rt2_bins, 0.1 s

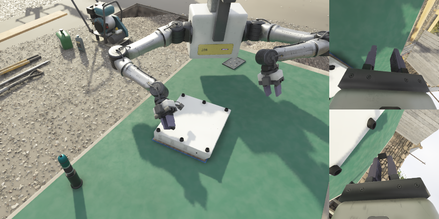R 646 -304 138, 90 22 -38, 15 66 73, 18. L 500 193 183, 41 31 -86, 63 58 51, 36. Base. Camera 1295 -343 878, -71 2 -70, 4 100 -1

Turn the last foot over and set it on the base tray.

0 119 138 132 138 126 129 255 129 123 128 131 123 114 156 128 128 128
